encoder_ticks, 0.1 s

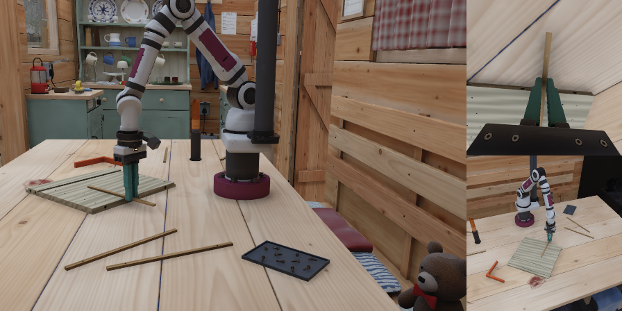R joints -19 35 123 -7 26 54, 314 108 789, 0 0 -100, 66 75 0, 8. Camera 188 1221 1149, -13 -97 -22, -99 12 2
1831,2445,3443,1970,2341,2667,8

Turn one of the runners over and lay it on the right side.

1830,2440,3442,1968,2347,2666,0
